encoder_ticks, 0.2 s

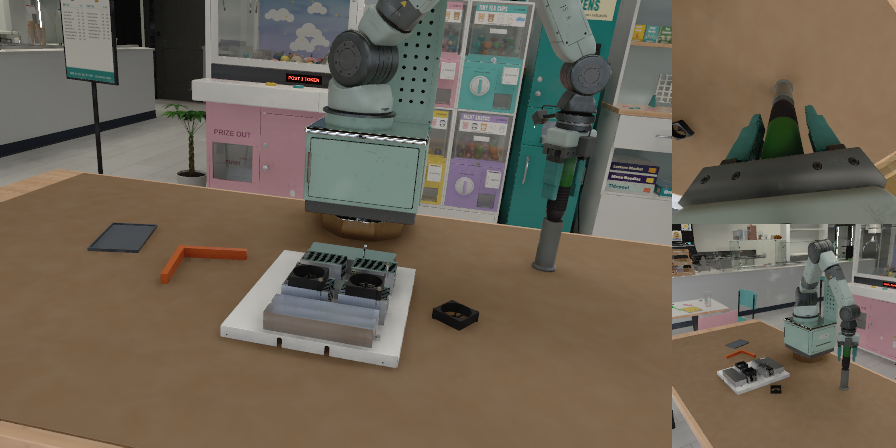R joints -62 38 19 114 -22 31 49, 103 397 165, 0 0 -100, -73 69 0, 58. Camera 1210 152 428, -93 -17 -33, -20 98 7
1343,2479,2259,3346,1794,2405,2611,58

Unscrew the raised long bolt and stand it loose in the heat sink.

1346,2474,2263,3346,1798,2411,2608,58
